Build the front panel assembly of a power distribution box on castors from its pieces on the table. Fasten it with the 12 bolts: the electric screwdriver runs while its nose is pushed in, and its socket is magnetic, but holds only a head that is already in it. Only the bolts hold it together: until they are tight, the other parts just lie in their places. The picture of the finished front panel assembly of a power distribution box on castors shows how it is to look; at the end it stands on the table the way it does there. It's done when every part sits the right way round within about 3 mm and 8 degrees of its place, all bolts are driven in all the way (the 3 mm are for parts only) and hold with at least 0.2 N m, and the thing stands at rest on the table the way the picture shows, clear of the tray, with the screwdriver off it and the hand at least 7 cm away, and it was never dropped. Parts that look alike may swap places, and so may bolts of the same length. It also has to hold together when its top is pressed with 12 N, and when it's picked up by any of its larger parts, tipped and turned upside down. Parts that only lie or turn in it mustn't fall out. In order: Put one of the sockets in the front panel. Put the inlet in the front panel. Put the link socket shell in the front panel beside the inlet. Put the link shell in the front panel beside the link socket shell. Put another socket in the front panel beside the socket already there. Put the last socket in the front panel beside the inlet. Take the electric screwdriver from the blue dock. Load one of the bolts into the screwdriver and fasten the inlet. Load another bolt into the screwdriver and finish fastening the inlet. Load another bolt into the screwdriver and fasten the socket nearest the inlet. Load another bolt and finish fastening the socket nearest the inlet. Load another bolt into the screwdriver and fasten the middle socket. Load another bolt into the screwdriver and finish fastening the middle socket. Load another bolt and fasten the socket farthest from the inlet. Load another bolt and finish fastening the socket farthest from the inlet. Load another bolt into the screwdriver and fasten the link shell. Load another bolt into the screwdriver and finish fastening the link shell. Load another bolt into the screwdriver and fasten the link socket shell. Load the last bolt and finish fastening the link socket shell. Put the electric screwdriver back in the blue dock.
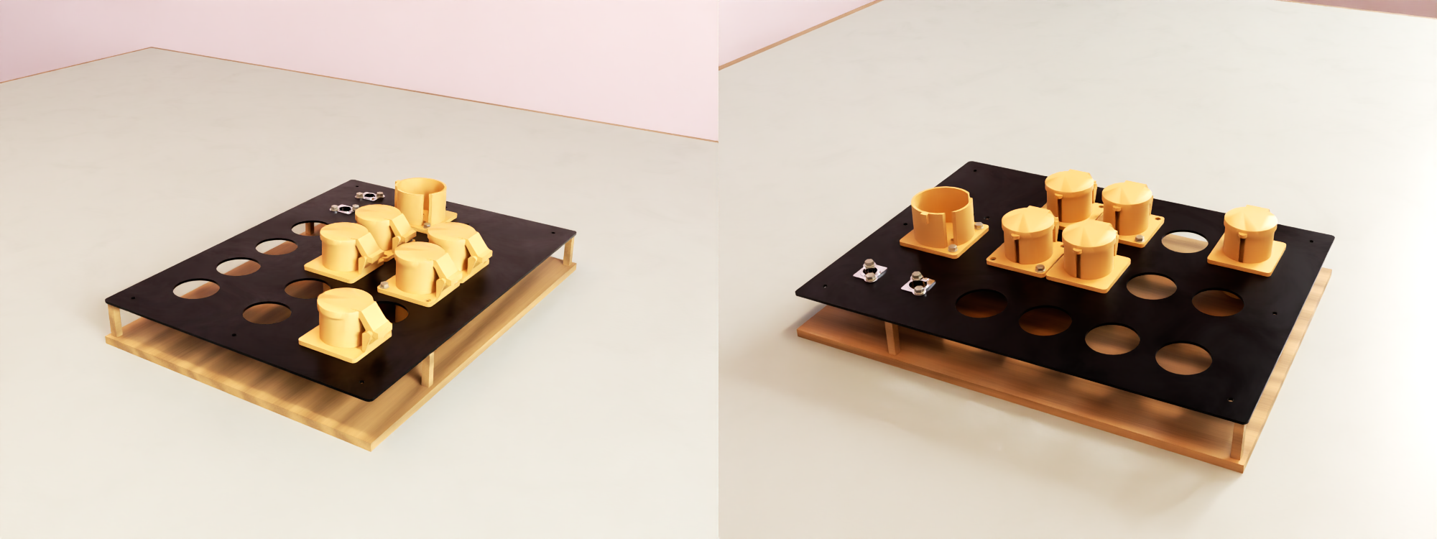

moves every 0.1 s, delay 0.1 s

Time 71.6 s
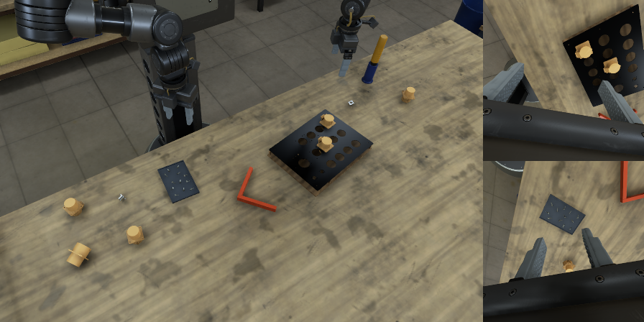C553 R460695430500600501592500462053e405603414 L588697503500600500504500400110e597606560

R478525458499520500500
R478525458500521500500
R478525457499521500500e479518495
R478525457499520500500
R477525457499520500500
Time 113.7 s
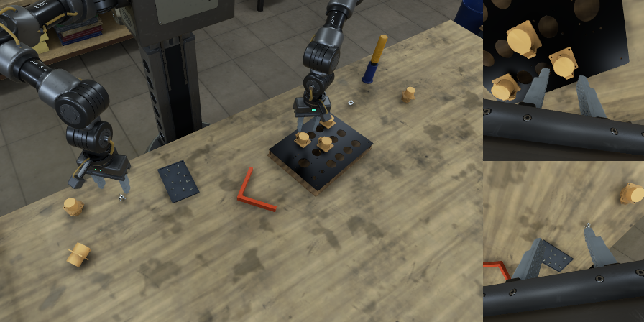C553 R420709380500600501402500522059e374618413 L563732463500600500400500490041e581632510

R466531468499506500500 L526461529500497500500
R467530468499506500500 L530465533500497500500
R466531467499506500500e501527497 L532467535501497500500
R466531466499506500500 L531466535501496501500
R466531467499506500500 L531467535500496500500
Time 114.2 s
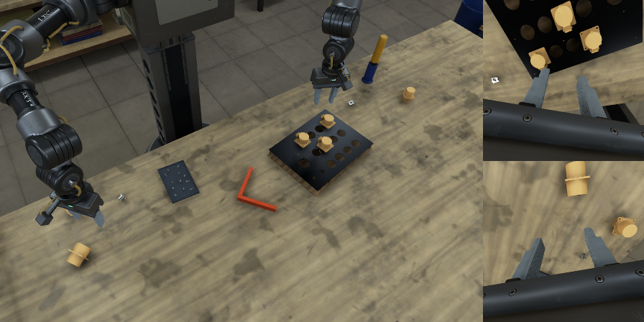C553 R403724364500600500405500532059e372628411 L577714477500600500401500485041e591618528

R467530468499506500500 L531467535500496500500e512479544
R473529473499505500500e522533495 L529470533500497500500
R479529478499504500500 L526473528500498500500
R486531486500503500500 L519481520501498500500
R493530491 L512488512
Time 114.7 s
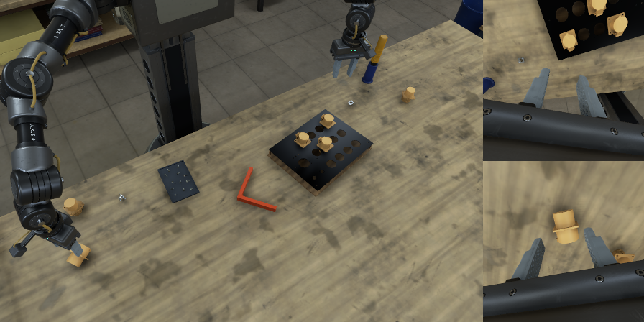C553 R388739351500600500408500540059e381644409 L591699493500600499402500480041e597609549

R498525496 L505494506
R500518499 L502498502
R500509500
hold
hold
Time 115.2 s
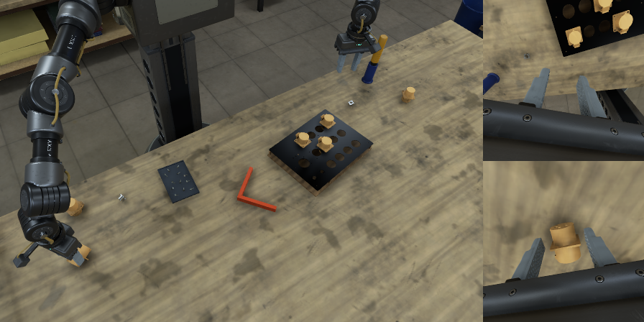C553 R387749350500600500409500540059e389655409 L593697495500600500402500479041e597608552

hold
hold
hold
R500500500
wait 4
R500501500
R500504500
R500508500
R501513500
